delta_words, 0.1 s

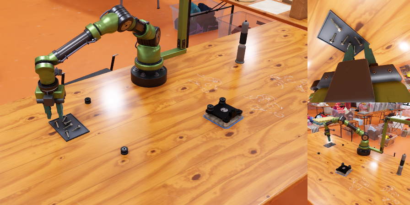R -358 757 1087, -1 99 13, -100 0 -4, 31. Camera 815, 1 54 84, 100 -1 0

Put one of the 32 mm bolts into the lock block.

R left 3 down 2 away 9 tipnear 2 ccw 8
